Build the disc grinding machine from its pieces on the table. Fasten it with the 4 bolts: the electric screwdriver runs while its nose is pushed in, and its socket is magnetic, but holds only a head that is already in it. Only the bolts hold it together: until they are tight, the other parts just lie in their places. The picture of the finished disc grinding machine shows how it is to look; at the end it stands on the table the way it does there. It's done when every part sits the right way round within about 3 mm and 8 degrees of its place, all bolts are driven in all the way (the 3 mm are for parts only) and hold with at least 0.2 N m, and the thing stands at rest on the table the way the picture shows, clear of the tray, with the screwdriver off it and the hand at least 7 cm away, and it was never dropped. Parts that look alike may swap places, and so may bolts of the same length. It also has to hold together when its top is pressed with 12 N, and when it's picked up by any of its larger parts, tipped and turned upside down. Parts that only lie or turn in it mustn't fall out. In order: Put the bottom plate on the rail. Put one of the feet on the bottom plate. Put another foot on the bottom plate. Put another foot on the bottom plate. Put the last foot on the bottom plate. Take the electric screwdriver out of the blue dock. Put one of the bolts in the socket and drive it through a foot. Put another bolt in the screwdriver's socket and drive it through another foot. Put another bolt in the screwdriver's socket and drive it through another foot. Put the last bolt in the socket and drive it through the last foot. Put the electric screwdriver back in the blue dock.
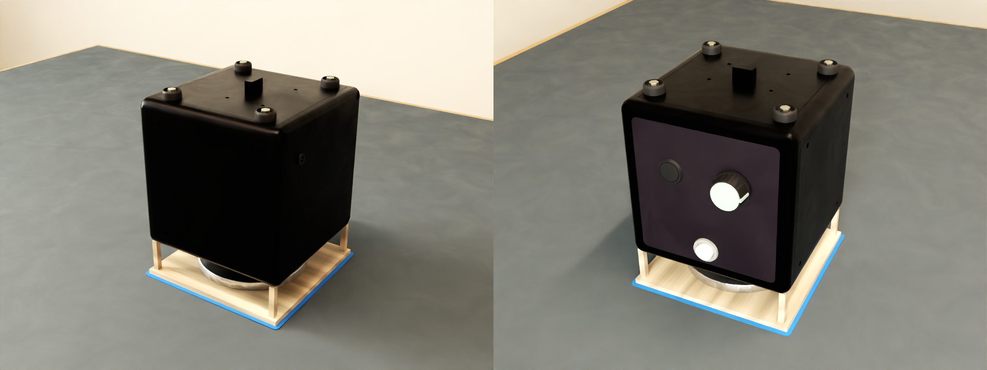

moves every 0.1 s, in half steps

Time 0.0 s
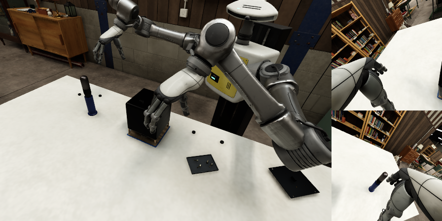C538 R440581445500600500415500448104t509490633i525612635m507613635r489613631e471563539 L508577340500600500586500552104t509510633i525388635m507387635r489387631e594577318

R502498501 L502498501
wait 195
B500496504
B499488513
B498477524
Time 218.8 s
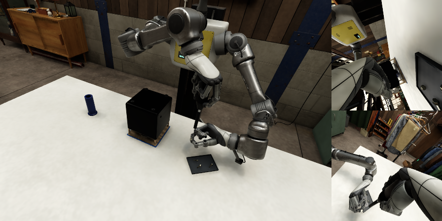C538 R536575362500600501570501429026t515528634i526570636m506570636r488547560e467558442 L536630365405527485517504402000t519455622i520443623m507452570r489454562e635624418

Rt499529490
R499498502498500499500t499530490
Rt499530490
Rt499529490
Rt499529490
Rt499529490
Rt499529490
Rt499529490
Rt499529490
Rt499529490
Rt499529490m500486494
Rt499529490
Rt499529490
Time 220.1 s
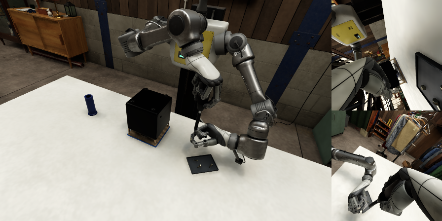C538 R536576361500600500570500429027t515527634i526570636m506570636r488547560e467559442 L536630365405527485517504402000t519455622i520443623m507452570r489454562e635624418

Rt499529490
Rt499529490
Rt499529490
Rt499529490
Rt499529490
Rt499529490
Rt499529490
Rt499529490
Rt499529490
Rt498529490
Rt498529490
Rt498529490
Rt498529490
Rt498529490
Rt498529490
Rt498529490
Rt498529490
Rt498529490
Rt498529490
Rt498529490
Rt498529490
Rt498529490
Rt498529490
Rt498529490
Rt498529490
Rt498529490
Rt498529490
Rt498529490
Rt498529490
Rt498529490
Rt498529490
Rt498529490
R500498504500498500500t498529490
R498502506500496500500t498529490
R499508508500492500500t498529490
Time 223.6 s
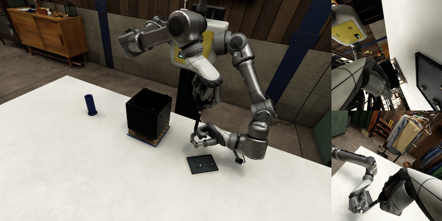C538 R536577361500600500572500430027t515527634i526570636m506570636r488547560e467559442 L536630365405527485517504402000t519455622i520443623m507452570r489454562e635624418

R498514510498486499500t498529490
R500522511498480499500t498529490
R500528513498478499500t498529490
R498528512501480498500t498529490
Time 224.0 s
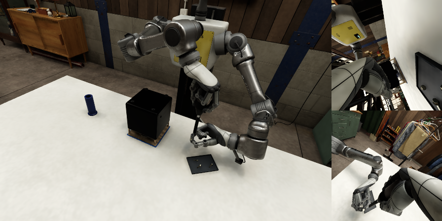C538 R537583363500600499581499442027t515527634i526570636m506570636r488547560e466563442 L536630365405527485517504402000t519455622i520443623m507452570r489454562e635624418

R498524510501482498500t498529490
R499522508500486500500t498529490e500510500
R499518508500490500500t498529490 Le497498497
R498512506t498529490
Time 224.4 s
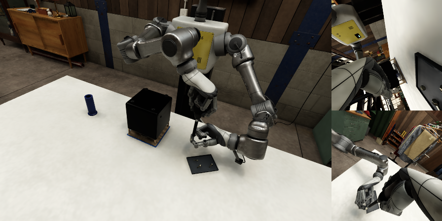C538 R537588364501600499586499450027t515527634i526570636m506570636r488547560e465566443 L536629365405527485517504402000t519455622i520443623m507452570r489454562e635625418

R498506506498498499500t498529490
R498508506t498529490
R499502502t498529490
Rt498529490
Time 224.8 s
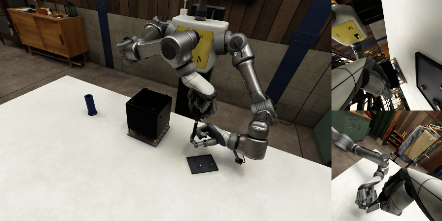C538 R536590364501600499587498450027t515527634i526570636m506570636r488547560e465567443 L536630365405527485517504402000t519455622i520443623m507452570r489454562e635624418

Rt498529490
Rt498529490
Rt498529490
Rt498529490
R499496504t498529490
Rt498529490
Rt498529490
Rt498529490
Rt498529490
Rt498529490
Rt498529490
Rt498529490
Rt498529490
Rt498529490
Rt498529490
Rt498529490
Rt498529490 Li500503499
Rt498529490
